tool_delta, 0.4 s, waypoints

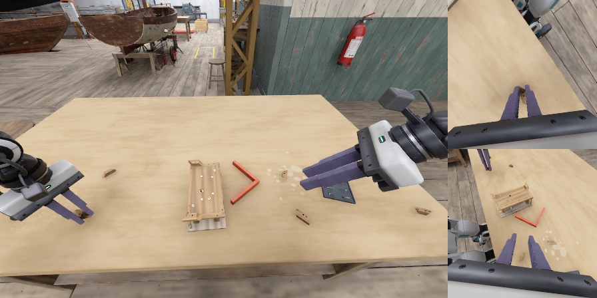R 200 307 229, -52 82 23, 47 6 88, 33. L -403 451 204, 3 100 -1, -45 1 -89, 16. Base. Camera 1253, 0 68 73, 100 0 0

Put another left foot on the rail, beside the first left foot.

R525501450519550510495 L618428448506550487494 B500500500
